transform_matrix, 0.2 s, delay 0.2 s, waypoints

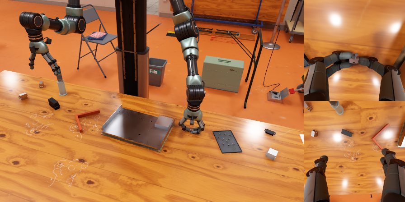R 432 -237 273, 0 0 -100, 0 100 0, 126, tips 0 -75 146, 12 74 147, -12 74 147. L 330 495 -1, -1 3 -100, 6 -100 -3, 13, tips 0 17 129, 12 -14 130, -12 -14 130. Base. Camera 1276 589 827, -78 -25 -57, -32 95 2
right matrix: -1.000 0.000 -0.004 0.432 0.000 1.000 -0.003 -0.237 0.004 -0.002 -1.000 0.273; gripper: 0.126; thumb: 0.000 -0.075 0.146; index: 0.012 0.074 0.147; middle: -0.012 0.074 0.147
left matrix: 0.998 0.064 -0.007 0.330 0.064 -0.997 0.031 0.495 -0.005 -0.031 -0.999 -0.001; gripper: 0.013; thumb: 0.000 0.017 0.129; index: 0.012 -0.014 0.130; middle: -0.012 -0.014 0.130
base: 0.000 0.000 0.000

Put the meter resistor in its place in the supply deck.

right matrix: -1.000 0.000 -0.004 0.432 0.000 1.000 -0.003 -0.237 0.004 -0.003 -1.000 0.273
left matrix: 0.997 0.073 -0.007 0.329 0.073 -0.997 0.033 0.490 -0.005 -0.034 -0.999 0.056; gripper: 0.000; thumb: 0.000 0.014 0.127; index: 0.012 -0.013 0.130; middle: -0.012 -0.011 0.129
